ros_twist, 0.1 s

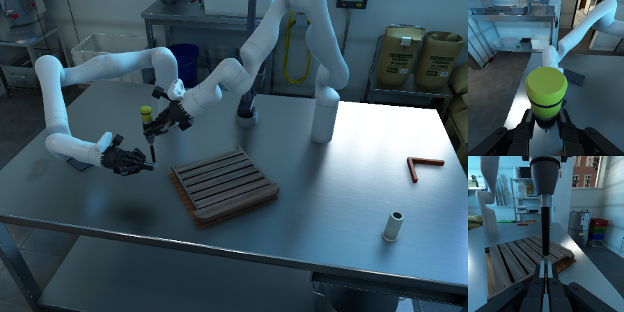R 519 -244 126, 0 99 -12, 100 0 0, 2. L 518 -208 278, 7 -81 -58, -100 -9 0, 31. Camera 1415 218 914, -78 -15 -61, -19 98 0

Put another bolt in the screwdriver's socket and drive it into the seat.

right_twist: {linear: {x: 0.000, y: 0.000, z: 0.000}, angular: {x: 0.00, y: 0.00, z: 0.00}}
right_gripper: {position: 0.000}
left_twist: {linear: {x: 0.002, y: 0.001, z: -0.015}, angular: {x: 0.00, y: 0.00, z: 0.00}}
left_gripper: {position: 0.000}
